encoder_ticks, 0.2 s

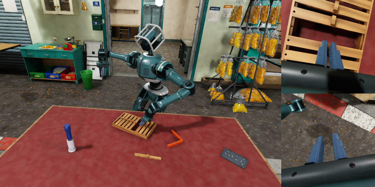R joints 101 58 -80 113 -77 105 -25, 400 -250 1035, 0 0 -100, 99 -13 0, 20. L joints 73 78 -94 98 -69 55 -60, 428 350 812, 14 -46 -88, -93 -37 4, 7. Torso joints 347. Base. Camera 1135 1116 1625, -59 -66 -47, -75 66 3
3195,2708,1139,3333,1174,3246,1761,20,2883,2940,977,3164,1268,2672,1366,7,347,0,0,2048

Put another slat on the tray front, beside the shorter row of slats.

3195,2707,1139,3332,1174,3246,1761,20,2881,2939,978,3160,1270,2670,1361,0,347,0,0,2048
